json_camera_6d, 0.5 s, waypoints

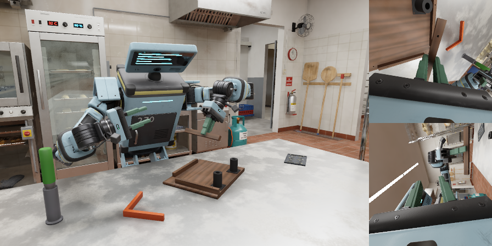R -142 -28 830, 85 -35 39, 24 92 30, 36. L 86 41 948, -38 90 -21, -60 -41 -69, 12. Base. Camera 421, -1 -98 -19
{"right": {"position": [-0.142, -0.028, 0.830], "rotation": [0.460, 0.163, -0.873, 0.240, 0.924, 0.299], "gripper": 0.036}, "left": {"position": [0.086, 0.041, 0.948], "rotation": [0.705, 0.139, -0.696, -0.597, -0.415, -0.687], "gripper": 0.012}, "base": [0.000, 0.000, 0.000]}

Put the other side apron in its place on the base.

{"right": {"position": [-0.141, -0.028, 0.830], "rotation": [0.460, 0.158, -0.874, 0.242, 0.924, 0.295], "gripper": 0.036}, "left": {"position": [0.192, 0.130, 1.069], "rotation": [0.844, 0.089, -0.529, -0.537, 0.164, -0.828], "gripper": 0.000}, "base": [0.000, 0.000, 0.000]}
